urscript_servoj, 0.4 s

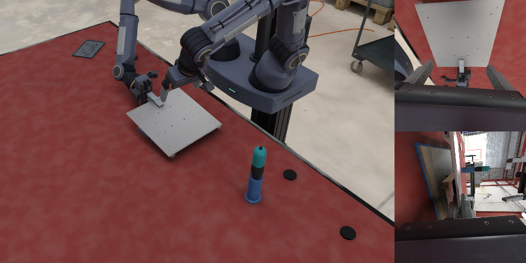R joints 18 64 15 91 57 60 -57, 486 10 54, -5 99 -13, -1 13 99, 4. L joints -8 26 -6 88 8 68 86, 486 141 194, -4 -42 -91, 100 -8 -1, 110. Torso joints 430. Base. Camera 1029 912 872, -46 -58 -67, -79 62 0
servoj([0.3078, 1.1107, 0.2561, 1.5953, 0.9892, 1.0552, -0.9873]) # right
rq_move(246) # right
servoj([-0.1420, 0.4523, -0.1023, 1.5372, 0.1371, 1.1884, 1.4926]) # left
rq_move(0) # left
set_torso([0.430])
set_base([0.000, 0.000, 0.0000])

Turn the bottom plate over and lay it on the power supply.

servoj([0.3189, 1.1316, 0.2573, 1.5789, 0.9826, 1.0795, -0.9923]) # right
rq_move(255) # right
set_base([0.000, 0.000, -0.0001])
